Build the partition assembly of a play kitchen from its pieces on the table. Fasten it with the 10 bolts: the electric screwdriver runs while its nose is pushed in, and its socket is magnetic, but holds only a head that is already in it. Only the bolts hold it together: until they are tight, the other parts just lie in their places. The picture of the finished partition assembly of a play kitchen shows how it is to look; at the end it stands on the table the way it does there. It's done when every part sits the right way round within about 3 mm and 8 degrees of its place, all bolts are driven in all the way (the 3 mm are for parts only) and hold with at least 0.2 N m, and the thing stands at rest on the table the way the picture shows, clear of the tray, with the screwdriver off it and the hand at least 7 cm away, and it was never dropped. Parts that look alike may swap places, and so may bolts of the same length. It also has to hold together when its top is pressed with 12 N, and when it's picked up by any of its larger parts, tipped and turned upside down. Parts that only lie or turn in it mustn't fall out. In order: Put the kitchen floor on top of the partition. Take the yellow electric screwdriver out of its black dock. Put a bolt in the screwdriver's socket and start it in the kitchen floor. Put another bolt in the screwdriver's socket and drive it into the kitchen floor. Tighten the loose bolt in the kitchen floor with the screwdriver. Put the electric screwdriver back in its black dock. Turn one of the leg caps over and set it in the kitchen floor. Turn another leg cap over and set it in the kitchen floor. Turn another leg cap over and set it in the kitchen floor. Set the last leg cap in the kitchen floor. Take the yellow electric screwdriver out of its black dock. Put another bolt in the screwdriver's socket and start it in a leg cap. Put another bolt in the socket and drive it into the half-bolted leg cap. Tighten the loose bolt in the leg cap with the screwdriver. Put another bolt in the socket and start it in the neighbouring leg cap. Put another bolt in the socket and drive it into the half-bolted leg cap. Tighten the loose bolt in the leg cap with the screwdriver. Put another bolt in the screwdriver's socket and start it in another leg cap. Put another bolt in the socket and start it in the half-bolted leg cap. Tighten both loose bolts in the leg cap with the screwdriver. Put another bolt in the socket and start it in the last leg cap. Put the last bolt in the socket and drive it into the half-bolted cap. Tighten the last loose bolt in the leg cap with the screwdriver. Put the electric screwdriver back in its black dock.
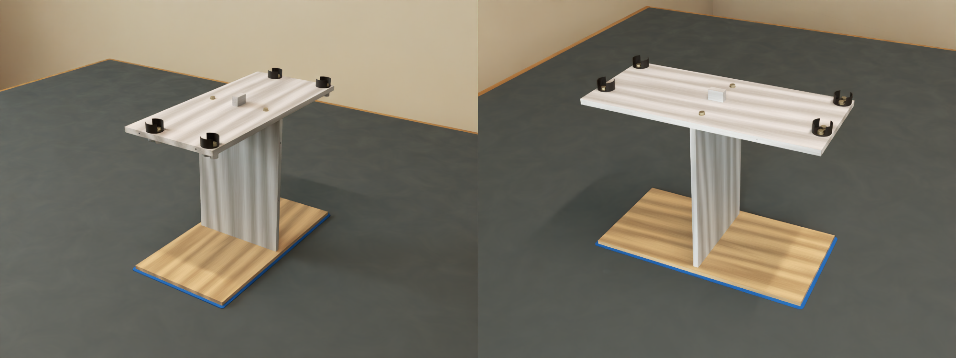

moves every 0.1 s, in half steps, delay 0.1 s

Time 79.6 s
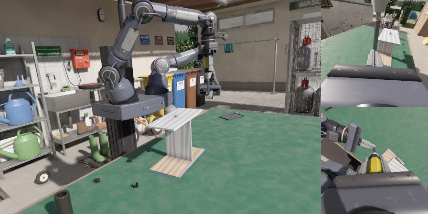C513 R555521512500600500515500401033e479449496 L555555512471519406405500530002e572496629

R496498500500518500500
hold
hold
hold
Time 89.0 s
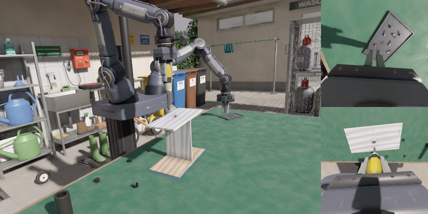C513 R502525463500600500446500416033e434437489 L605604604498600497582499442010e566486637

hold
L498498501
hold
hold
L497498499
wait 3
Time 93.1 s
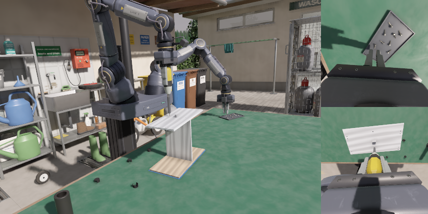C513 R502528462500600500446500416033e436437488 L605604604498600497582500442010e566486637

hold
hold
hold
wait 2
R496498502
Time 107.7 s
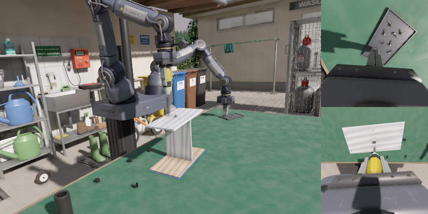C513 R502527464500600500446500416033e434437489 L604603602498600495581499442002e565484637

R522462523500494500500 L463458440482442514500
R535462533499490498500 L464466437477432518500
R544466538500486500500 L467470444479430522500
R550470542500482500500 L467472446478430526500
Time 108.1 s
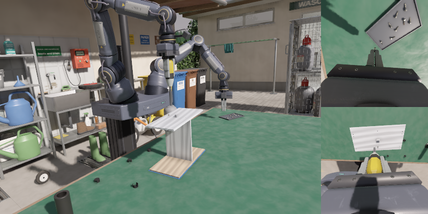C513 R508519469500600500451500413033e437436490 L596595590493598479598503482002e562479638

R553474545500480500500 L467474444482434529500
R552476548499478498500 L466476443482434531500e496504512
R553478552499478498500 L467474440482434535500
R551484551500480500500 L466476443483436537500
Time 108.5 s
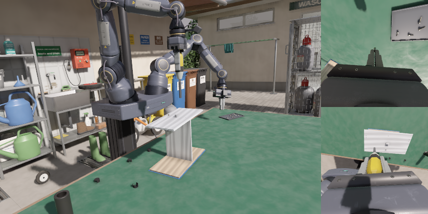C513 R519514479500600500465500406033e444437490 L590590578488591462593524528002e561479640

R553486552500480500500 L467474440484436541500
R552486548500482500500 L465472441485440543500
R554486547501482497500 L465472441486444545500
R552488548502480499500 L463474442487446548500
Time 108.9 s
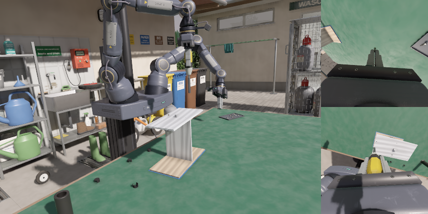C513 R531512489499600500478499402033e455439491 L583584566483581445560553560002e561479640

R553490550500478500500 L463474442489446552500
R553494550500480500500 L464472443489448554500
R555496551499480498500 L464470443488450557500
R553502545499482498500 L465470445489454558500
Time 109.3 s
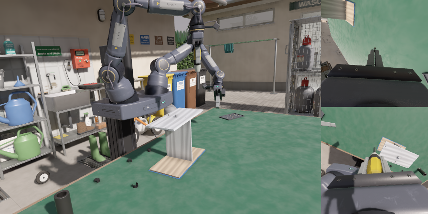C513 R543511500499600500493500400033e467442494 L576579553478569431509572569002e562482640

R550508542499484498500 L462470444491456562500
R538512536502490499500 L465470445491460564500
R526516526502494499500 L467472446491462564500
R513520516 L469472444492466566500
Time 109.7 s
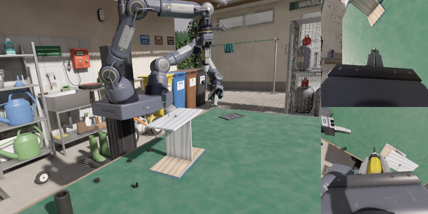C513 R553513508500600500503500400033e476446497 L569573542474552419455568558002e565487639

R503522507 L469470446495470567500
R498518501 L467470444494472569500
R495514498 L464468443494474569500
R497506499 L461462436495478567500
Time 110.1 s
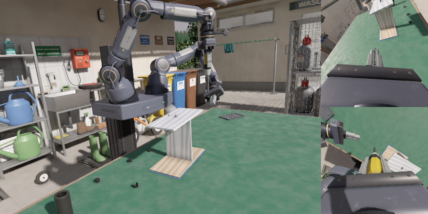C513 R554518510500600500504500400033e478447497 L563567530471534411416536541002e569494637

L464458433495484558500
L469456439497490540500
L474456448497494525500
L483464464
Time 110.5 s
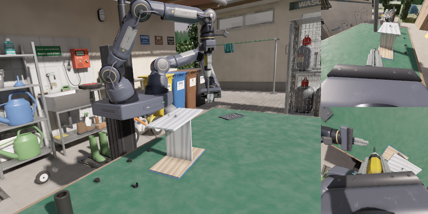C513 R555519510500600500504500400033e478447497 L557559517470521407405503531002e572498632

L491476478
L496488491500500500500
L497494497
hold
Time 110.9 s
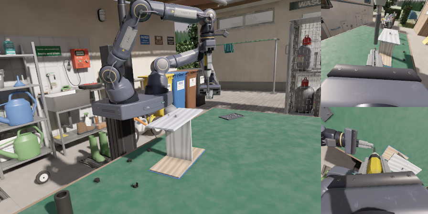C513 R555518510500600500504500400033e478447497 L555554512471519406405500530002e572497630

hold
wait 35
R497498503
R499500507
R500500511
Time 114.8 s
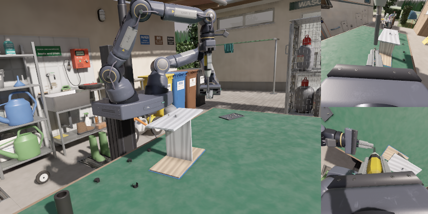C513 R555519511500600500504500400033e478447497 L555554512470519406405501530002e572497630

R502500510
R500500506
R500502504
R499502503
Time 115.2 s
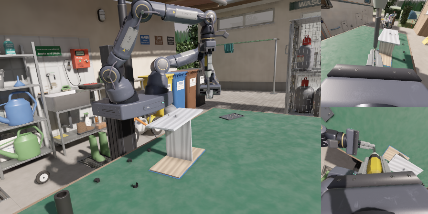C513 R555520512500600500504500400033e479448498 L555554512470519406405501530002e572497630

R498502501
hold
hold
R496498500
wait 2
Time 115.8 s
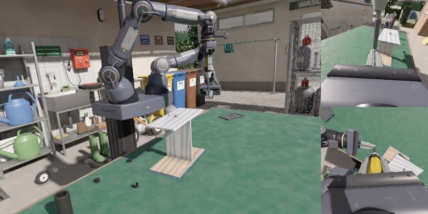C513 R556520512500600500504500400033e479448498 L555554512471520406405501530002e572497630

hold
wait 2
R498498501500508500500
R498498501500526500500
R498498501499544498500
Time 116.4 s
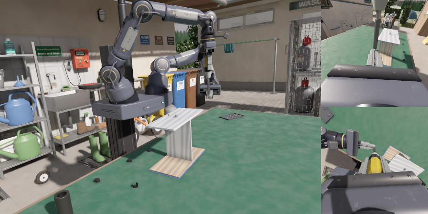C513 R556520512499600500495500400033e480448498 L555554512471520406405501530002e572497630

R497498499499558498500e500500506
R498498496500566500500
R496498495500566500500
R494498496499564498500
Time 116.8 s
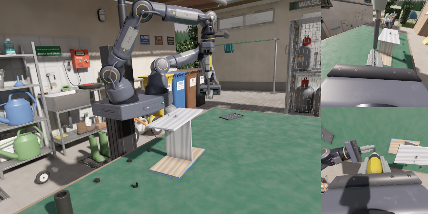C513 R556520512499600500452500412033e479447500 L555554512471520406405501530002e572497630

R492498501499560498500
R494498502500552500500
R497498503498540501500
R498500501500522500500
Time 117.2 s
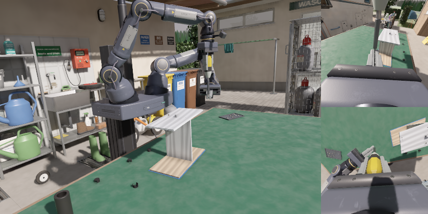C513 R555520512500600499423499436033e479446503 L555554512470520406405501530001e572497630

R497500499500496500500
R497500497500468500500
R497500499500440500500
R497500499500422500500
